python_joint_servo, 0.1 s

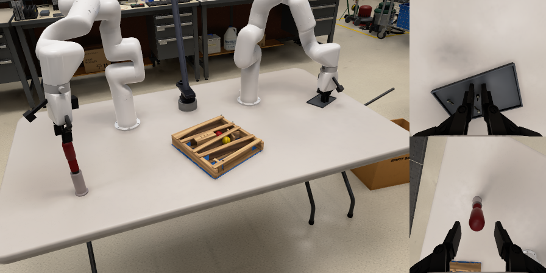R joints -8 0 -18 113 -6 61 45, 501 -566 261, 5 -13 -99, -93 -37 0, 58. L joints -40 11 -24 144 13 26 -71, 231 692 29, 3 0 -100, 8 -100 0, 12. Camera 1566 -414 833, -81 26 -53, 33 94 -4
right.servo_j([-0.131, 0.002, -0.322, 1.970, -0.109, 1.071, 0.789])
right.gripper.move(0.058)
left.servo_j([-0.702, 0.185, -0.416, 2.517, 0.229, 0.451, -1.241])
left.gripper.move(0.012)

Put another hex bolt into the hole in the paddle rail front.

right.servo_j([-0.131, 0.002, -0.322, 1.970, -0.110, 1.071, 0.789])
left.servo_j([-0.711, 0.188, -0.410, 2.515, 0.250, 0.452, -1.262])
left.gripper.move(0.006)
